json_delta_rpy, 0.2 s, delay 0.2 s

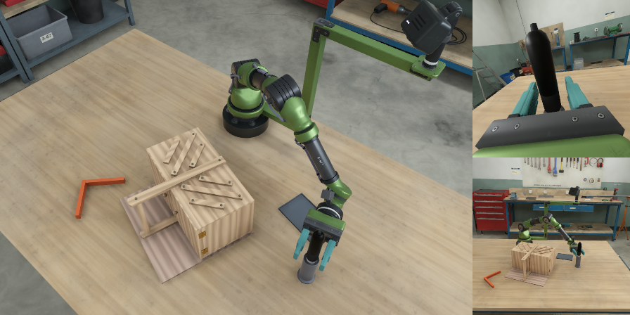R 381 494 894, 98 20 1, 20 -98 -1, 54. Camera 813 622 1745, -50 -41 -76, -63 77 0

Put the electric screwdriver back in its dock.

{"arm": {"position": {"x": -2.7, "y": -0.3, "z": 0.8}}}
